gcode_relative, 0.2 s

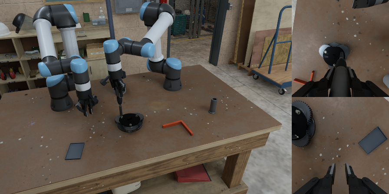R 414 -249 150, 0 1 -100, 54 -84 -1, 24. L 380 -64 214, 4 6 -100, -93 -37 -6, 34. Camera 1419 -227 825, -81 25 -52, 30 95 -1

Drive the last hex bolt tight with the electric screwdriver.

T2 G91 G1 X-1.1 Y0.9 Z-0.8 A0.0 B0.0 C0.0 S24.4
